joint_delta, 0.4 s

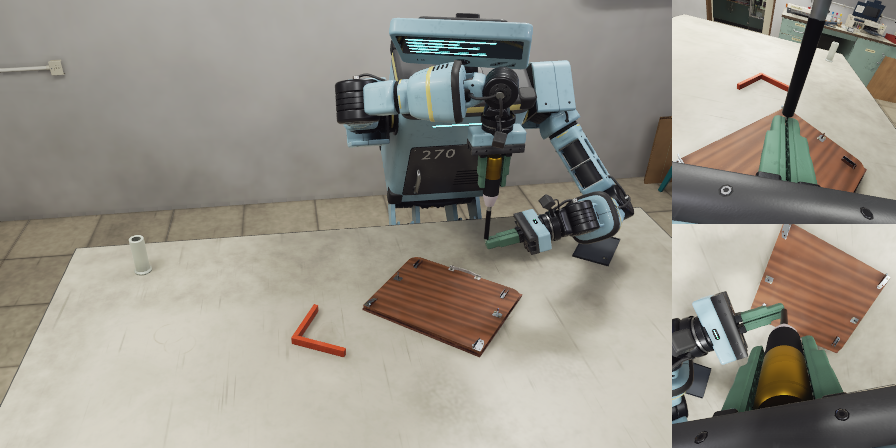R joints 144 14 -90 83 114 -98 72, 492 -26 358, 1 1 -100, -3 -100 -1, 35. L joints 67 26 -39 103 -80 58 -49, 492 -12 196, 0 -97 -24, -100 0 0, 1. Torso joints 391. Base. Camera 1671 -446 995, -85 6 -52, 8 100 -3

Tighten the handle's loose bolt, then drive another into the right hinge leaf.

R501499501497501497496490 L498502502500503501496510
